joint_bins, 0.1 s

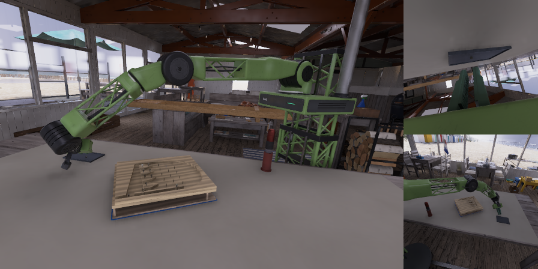R joints -8 88 40 -56 81 -51, 1112 -54 41, -8 -84 -53, 99 -10 1, 12. Torso joints 816. Base. Camera 907 905 379, -33 -91 -26, -94 33 5

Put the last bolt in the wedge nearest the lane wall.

129 128 129 127 127 128 29 128 128 128 128
